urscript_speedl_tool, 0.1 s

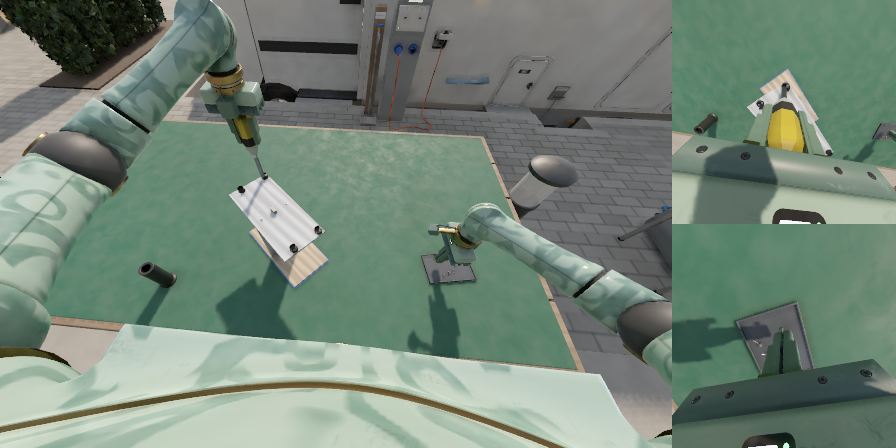R 321 637 290, -11 99 1, -1 -1 100, 2. L -215 345 478, 0 100 1, 100 0 -9, 33. Base. Head 5 57. Camera 677, 0 84 55, 100 0 0

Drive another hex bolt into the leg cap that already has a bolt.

speedl(in_tool([0.223, -0.001, 0.026, -0.06, 0.33, 0.00]), a=5) # right
rq_move(255) # right
speedl(in_tool([-0.002, -0.008, 0.002, 0.00, 0.00, 0.00]), a=5) # left
rq_move(255) # left
set_base([0.000, 0.000, 0.00])
set_head([0.00, 0.00])
